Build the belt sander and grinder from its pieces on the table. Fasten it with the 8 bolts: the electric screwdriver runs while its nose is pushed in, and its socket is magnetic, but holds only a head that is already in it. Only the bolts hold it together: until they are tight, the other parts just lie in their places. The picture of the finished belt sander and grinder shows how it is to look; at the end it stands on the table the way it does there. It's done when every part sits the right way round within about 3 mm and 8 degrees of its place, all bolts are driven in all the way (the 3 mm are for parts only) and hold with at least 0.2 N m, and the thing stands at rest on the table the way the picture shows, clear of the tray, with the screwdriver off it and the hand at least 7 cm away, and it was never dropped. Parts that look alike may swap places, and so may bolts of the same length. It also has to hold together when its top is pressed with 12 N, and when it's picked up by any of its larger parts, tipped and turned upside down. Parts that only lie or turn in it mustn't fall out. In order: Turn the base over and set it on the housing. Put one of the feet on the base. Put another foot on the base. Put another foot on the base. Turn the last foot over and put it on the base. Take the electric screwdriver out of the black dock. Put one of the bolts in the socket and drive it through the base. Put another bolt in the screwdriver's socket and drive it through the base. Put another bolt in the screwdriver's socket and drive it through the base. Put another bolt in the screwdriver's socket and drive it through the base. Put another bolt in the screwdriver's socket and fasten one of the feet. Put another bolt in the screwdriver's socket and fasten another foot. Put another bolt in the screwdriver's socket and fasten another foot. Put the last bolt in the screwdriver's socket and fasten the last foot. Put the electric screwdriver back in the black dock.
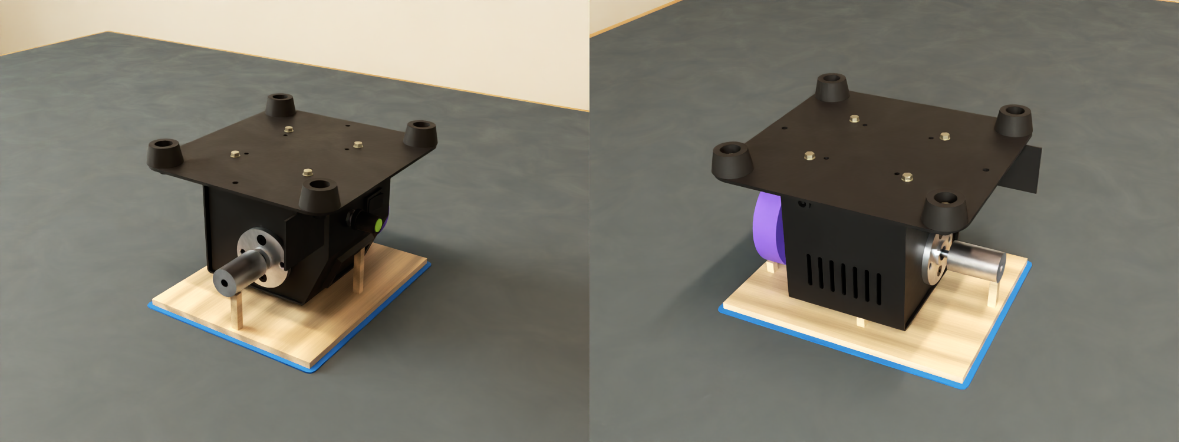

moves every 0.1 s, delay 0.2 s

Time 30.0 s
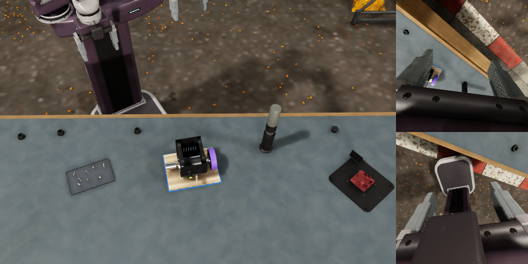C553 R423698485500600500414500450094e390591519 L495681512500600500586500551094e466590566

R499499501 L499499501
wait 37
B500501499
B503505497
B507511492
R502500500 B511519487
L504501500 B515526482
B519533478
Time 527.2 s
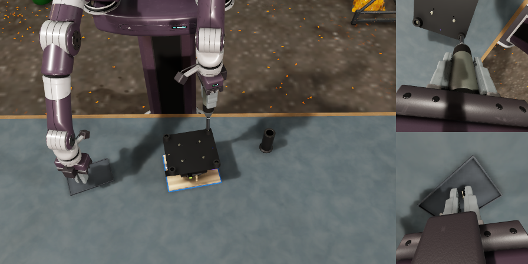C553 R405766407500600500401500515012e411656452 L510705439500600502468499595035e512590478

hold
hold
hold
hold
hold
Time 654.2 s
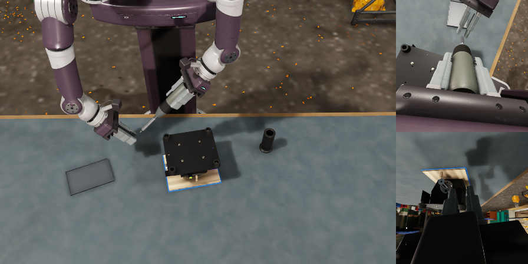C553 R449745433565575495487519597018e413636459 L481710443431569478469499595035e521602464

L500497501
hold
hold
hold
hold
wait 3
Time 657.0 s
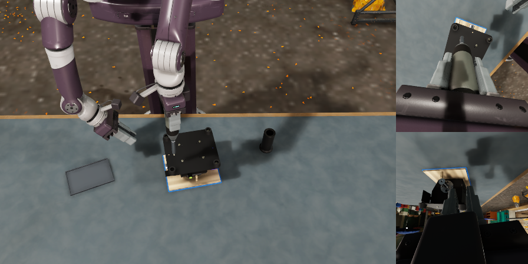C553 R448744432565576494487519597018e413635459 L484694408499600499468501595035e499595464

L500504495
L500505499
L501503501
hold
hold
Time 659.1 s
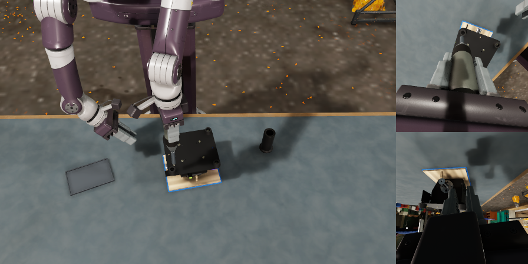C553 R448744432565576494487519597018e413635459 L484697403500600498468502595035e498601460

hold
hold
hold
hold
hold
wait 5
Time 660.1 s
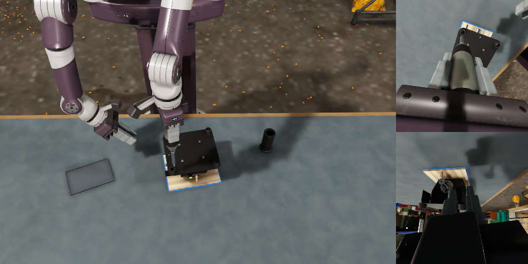C553 R448744432565576494487519597018e413635459 L484697403500600498468502595035e498601460

hold
hold
hold
hold
hold
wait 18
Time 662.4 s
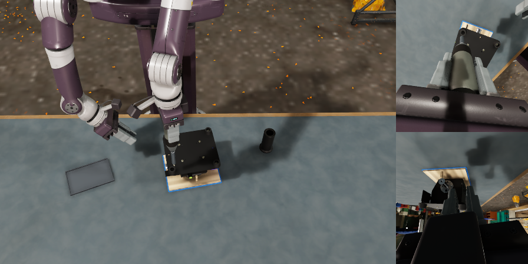C553 R448744432565576494487519597018e413635459 L484697403500600498468502595035e498601460

hold
hold
hold
hold
hold
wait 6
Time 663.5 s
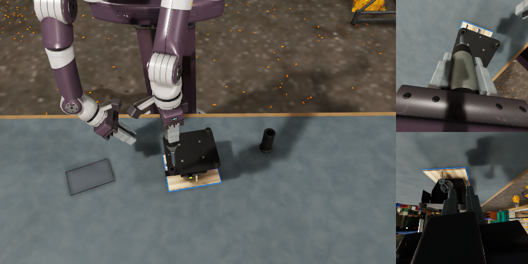C553 R448744432565576494487519597018e413635459 L484697403500600498468502595035e498601460

hold
hold
hold
hold
hold
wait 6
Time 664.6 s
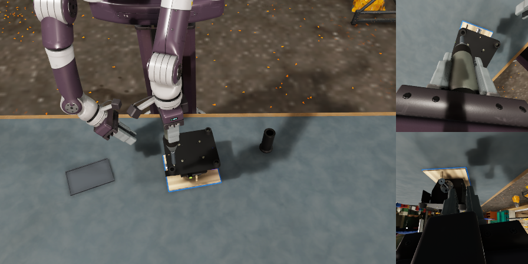C553 R448744432565576494487519597018e413635459 L484697403500600498468502595035e498601460

hold
hold
hold
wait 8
L500498501
L498499501
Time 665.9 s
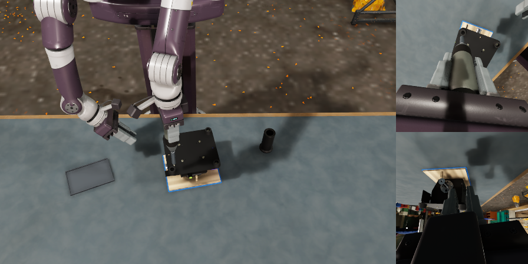C553 R448744432565576494487519597018e413635459 L484697403500600498468502595035e498601460

L496500501
L496501501
L497502501
L499503501
L501503501
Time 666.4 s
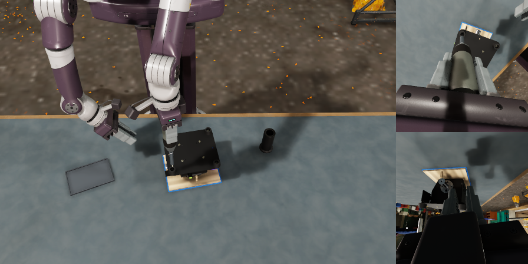C553 R448744432565576494487519597018e413635459 L482698402500600498468502595035e497602460

L501503501
L501503502
L501503502
L500503502
L500503501
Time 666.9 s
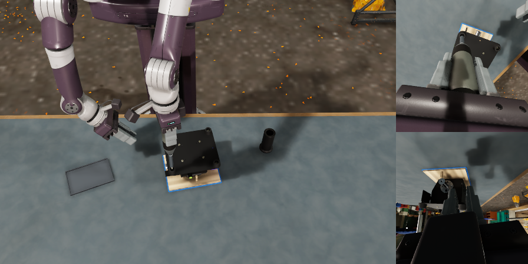C553 R448744432565576494487519597018e413635459 L482700402500600498468502595035e497604459

L500502501
L501501501
L501500502
L501500502
L500500502
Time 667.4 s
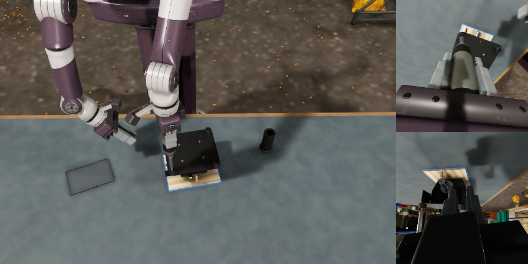C553 R448744432565576494487519597018e413635459 L482703402500600498468502595035e497605458

L500500501
hold
L501499501
L501498501
L501498500
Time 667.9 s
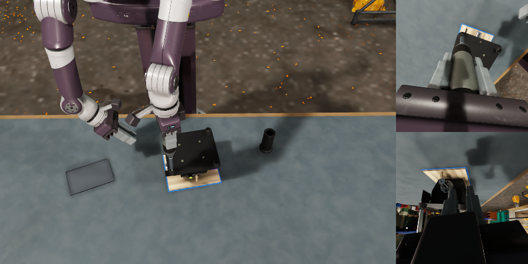C553 R448744432565576494487519597018e413635459 L482704402500600498468502595035e497606458

L501499500
L501500501
L501501501
L501501501
hold
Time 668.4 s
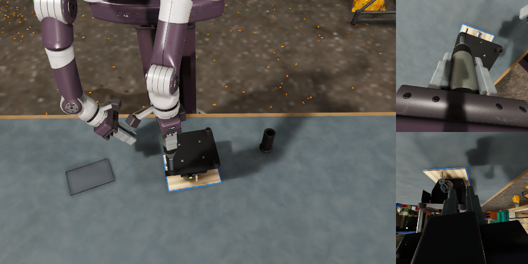C553 R448744432565576494487519597018e413635459 L482705402500600498468502595035e497607458

L500498501
hold
hold
hold
hold
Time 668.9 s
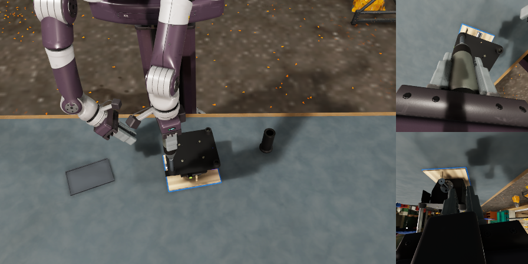C553 R448744432565576494487519597018e413635459 L482705402500600498468502595035e497607458

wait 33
L501500501
L501502501
L501504501
L500503501499500500500
hold
L501503501
hold
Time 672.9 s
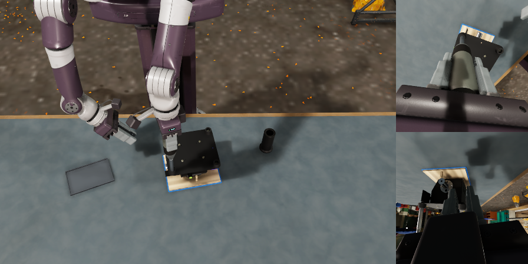C553 R448744432565576494487519597018e413635459 L482706402500600498468502595035e497608457

hold
hold
L500503500
hold
hold
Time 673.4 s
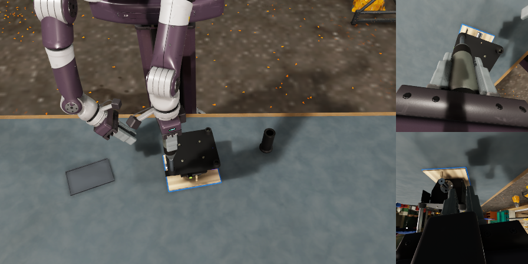C553 R448744432565576494487519597018e413635459 L482706402500600498468502595035e497608457

L501503501
hold
hold
hold
hold
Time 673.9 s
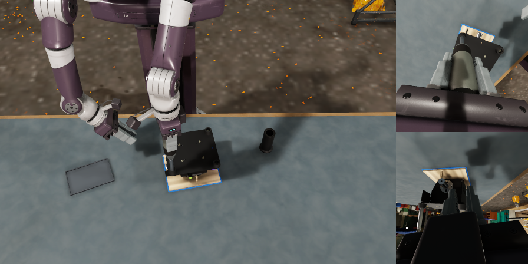C553 R448744432565576494487519597018e413635459 L482706402500600498468502595035e497608457

hold
hold
hold
L501503501
hold
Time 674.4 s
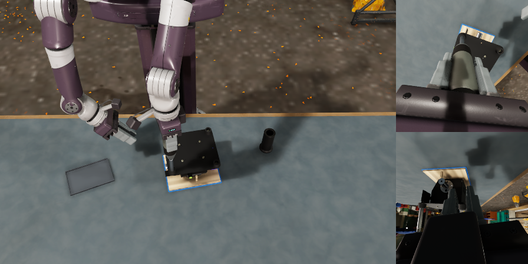C553 R448744432565576494487519597018e413635459 L482706402500600498468502595035e497608457

hold
hold
L500503501
hold
hold
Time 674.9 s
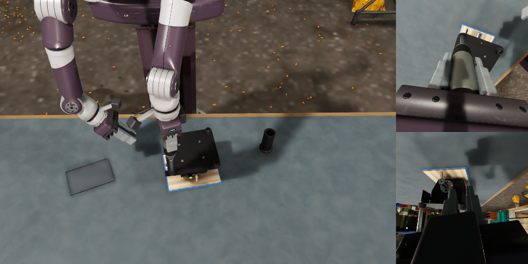C553 R448744432565576494487519597018e413635459 L482707402500600498468502595035e497608457

L501503501
hold
hold
hold
hold
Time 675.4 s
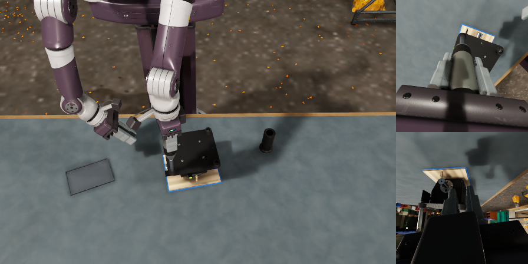C553 R448744432565576494487519597018e413635459 L482707402500600498468502595035e497608457

L501503501
hold
hold
L500503501
hold
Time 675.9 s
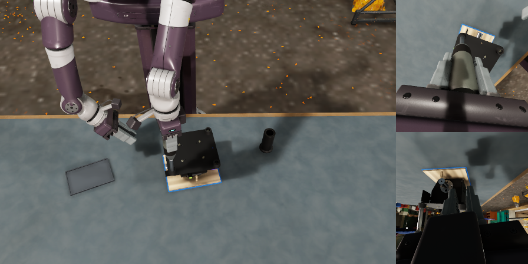C553 R448744432565576494487519597018e413635459 L482707402500600498468502595035e497608457

hold
L501503501
hold
hold
hold
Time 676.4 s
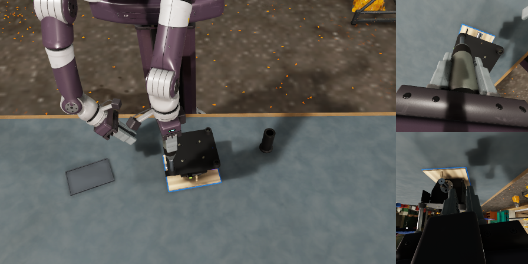C553 R448744432565576494487519597018e413635459 L482707402500600498468502595035e497608457

L501504501
hold
hold
hold
hold
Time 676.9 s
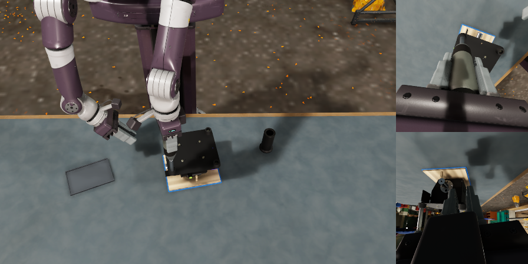C553 R448744432565576494487519597018e413635459 L482707402500600498468502595035e497609457

hold
hold
L500503501
hold
hold
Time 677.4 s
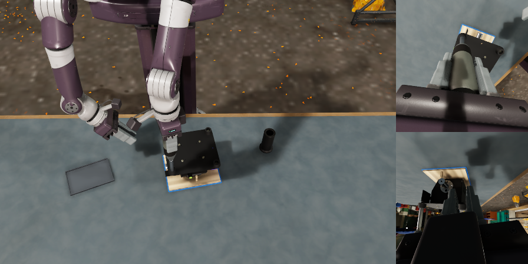C553 R448744432565576494487519597018e413635459 L482707402500600498467502594035e497609457

L501503501
hold
L501504501
hold
hold
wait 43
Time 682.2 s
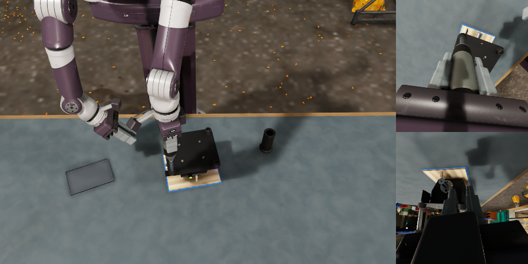C553 R448744432565576494487519597018e413635459 L482708402500600498468502595035e497609457

hold
hold
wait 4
L501500501
L501495501
L501491501
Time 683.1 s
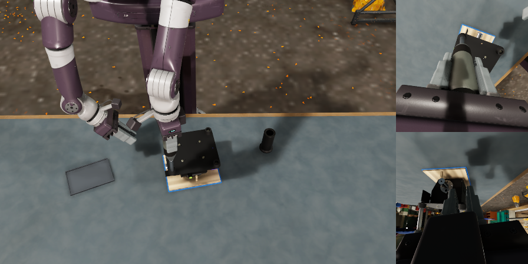C553 R448744432565576494487519597018e413635459 L482708402500600498468502595035e497609457

L500486501
L504480502
L510480507
L521484512
L533491516501500500500
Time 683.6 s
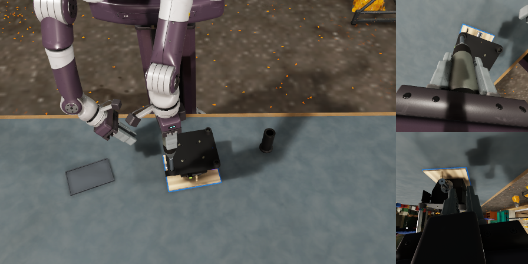C553 R448744432565576494487519597018e413635459 L483702402500600497468502595035e497605459

L542497520
L545498523
L545498524501500499500
L544498524
L544498523
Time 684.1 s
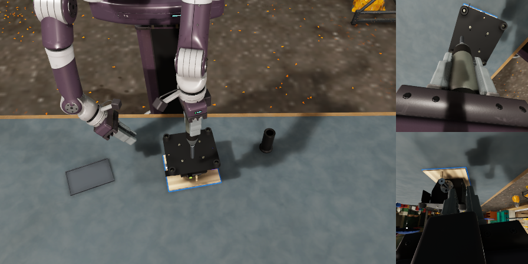C553 R449744432565575494487519597018e413635459 L500699410499600498468502595035e507594463

L545498523
L545498524501500499500
L545499524
L544499524502500500500
L543498523
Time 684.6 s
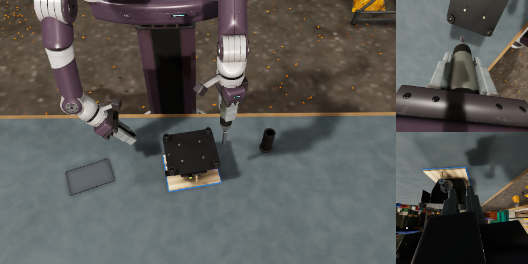C553 R449744432565576494487519597018e413635459 L524698423500600498468501595035e521587468

L542498521501500499500
L539501519
L534504517
L530506515
L525507513
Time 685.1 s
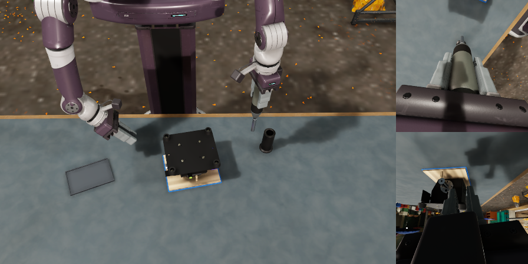C553 R449744432565576494487519597018e413635459 L547699434500600500468500595035e534585474

L521505511
L516503509501500499500
L511502507
L506500505
hold
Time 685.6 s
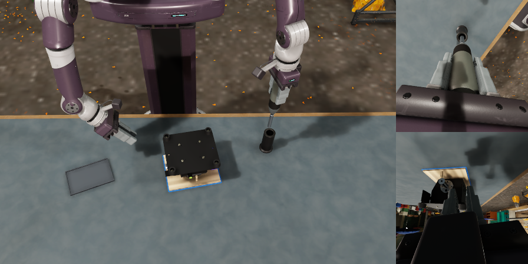C553 R449744432565576494487519597018e413635459 L561703441500600501468499595035e543587475

L499498502
hold
L499498501
hold
hold
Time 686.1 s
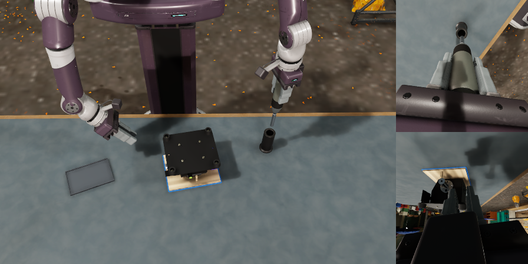C553 R449744432565576494487519597018e413635459 L562703442501600501468499595035e544588475

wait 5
L499503501
L499510501
L499518501
L499524501
L499528501
L499529501
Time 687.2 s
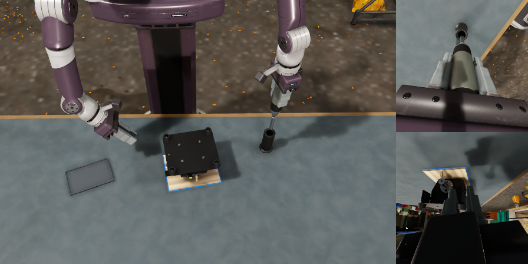C553 R449744432565576494487519597018e413635459 L562709442501600501468499595035e545591473

L499528501
L499525502
L499521501
L500516501
L500512501
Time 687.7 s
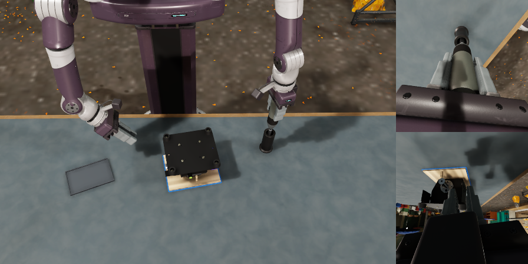C553 R449744432565576494487519597018e413635459 L562725442500600502468499595035e548604466

L499509501
L499507500
L499506501
hold
L499500501500500500525
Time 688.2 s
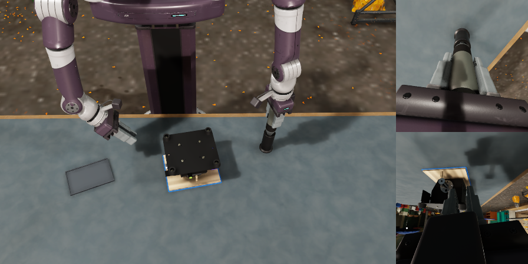C553 R449744432565576494487519597018e413635459 L562733441501600501468499595035e550611463

hold
L499499501
hold
hold
hold
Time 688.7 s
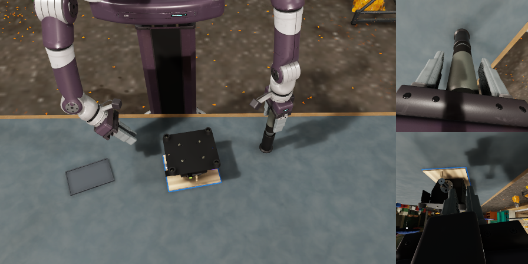C553 R449744432565576494487519597018e413635459 L562734441501600502468499595060e550612463

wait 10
R499499501500500500522
R496497502498497502500 L500492501
R491495504496493505500 L499481502
R485492506494488508500 L499469502
R480489507493484510500 L500461501
R477487508492482512500 L500457504
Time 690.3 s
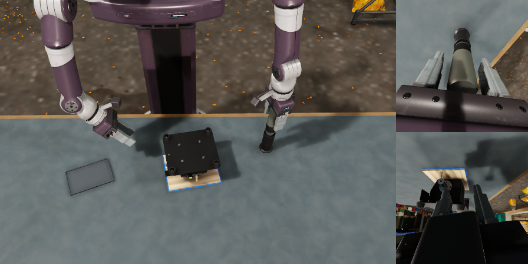C553 R447743433563578495481521596040e413633459 L562731441501600501468499595060e549608464

R476487508492480513500 L500458508
R476486508493479513500 L500466514
R475486508494479512500 L500476521
R475486508496479512500 L499485521
R476485508496478512500 L499491517
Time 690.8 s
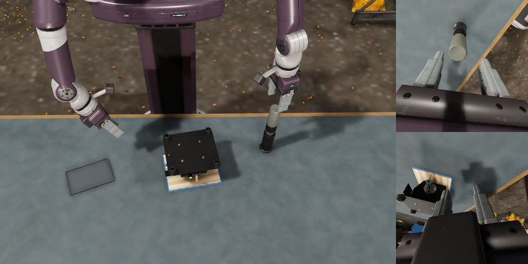C553 R435737437545589501446526580040e412621462 L562710445501600501468499595060e546591474

R476485508497477512500 L499495510
R476486508498477512500
R476487509499478511500
R476487508500479510500
R479488507501481509500
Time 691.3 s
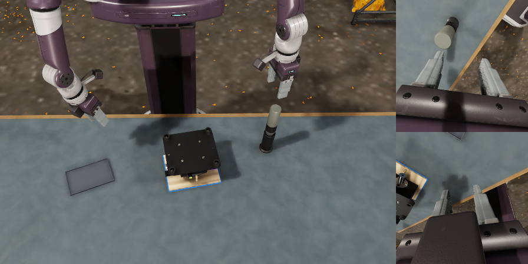C553 R422729441523597509414516548040e412610464 L562705452501600501468499595060e545586479

R482489506501484508500
R486491505501487506500
R490493503501491505500
R495496503501495503500
R498498502
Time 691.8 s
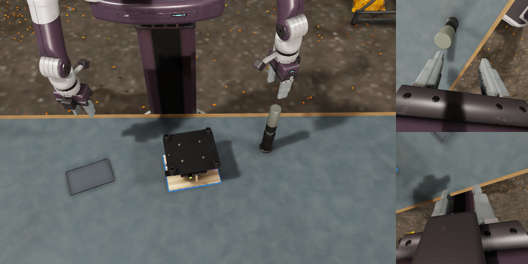C553 R411724444506599513402503518040e412604467 L562705451501600502468499595060e545586479

hold
hold
hold
hold
hold
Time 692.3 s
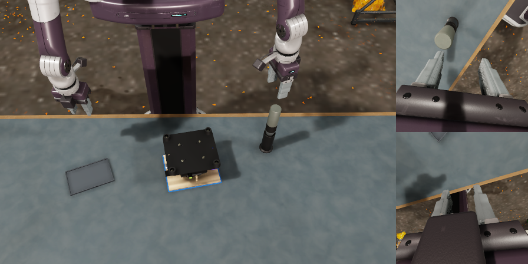C553 R410723444502599514401500514040e413603467 L562705451501600502468499595060e545586478

hold
hold
hold
hold
hold
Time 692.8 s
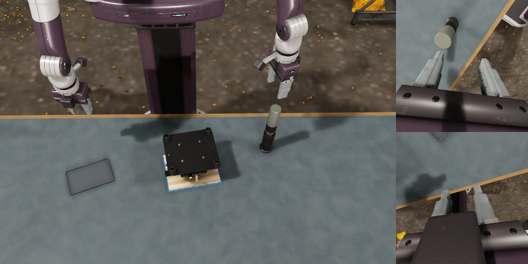C553 R410723444502599514401500514040e413603467 L562705451501600502468499595060e545586478

done
